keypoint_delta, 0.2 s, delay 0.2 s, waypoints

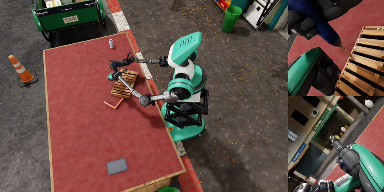R -306 1354 1220, -34 -9 -94, -94 -7 35, 0, tips 67 95 80, 22 46 81, 5 40 77, -11 35 69, -29 43 74. L -305 1516 1213, 0 100 0, 64 0 -77, 0, tips 21 -44 81, 17 -48 125, 7 -43 74, -10 -40 66, -22 -39 59. Base. Camera 1579, -1 83 56, 100 2 0

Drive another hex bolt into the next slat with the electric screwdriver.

R499497500506501499497501501t498501500i499500497m500501495r500501496l500501500 L499500501505500496499500503t500500500i500499500m500500500r500500500l501500500 B500500500
